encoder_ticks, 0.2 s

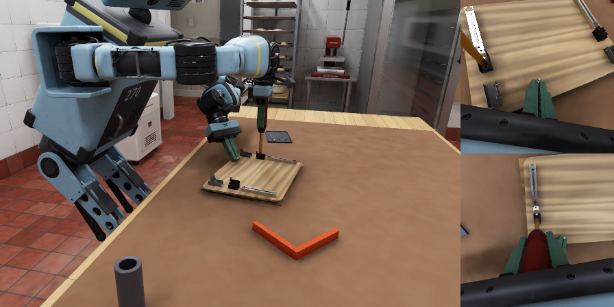R joints 123 11 -90 83 92 -90 72, 531 -5 140, 0 0 -100, -1 -100 0, 30. L joints 91 21 -88 118 26 -71 59, 456 -57 31, 51 -44 -74, -65 -76 0, 2. Torso joints 361. Base. Camera 662 -1072 426, -20 92 -35, 98 22 2
3442,2173,1020,2987,3095,1019,2869,30,3079,2286,1044,3388,2344,1242,2725,2,361,0,0,2048

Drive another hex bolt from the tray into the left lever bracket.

3436,2175,1018,2993,3090,1023,2873,0,3079,2286,1043,3386,2344,1243,2725,0,361,0,0,2048
